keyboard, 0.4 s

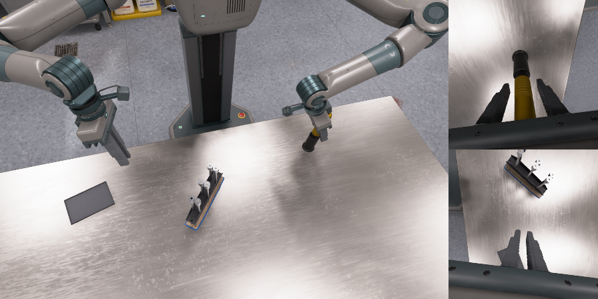R -253 660 350, 18 97 -18, 6 -20 -98, 14. L 369 806 551, 41 91 11, -25 -1 97, 60. Camera 922, 2 87 50, 100 -3 0

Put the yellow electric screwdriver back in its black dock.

L> a13 r2 s3
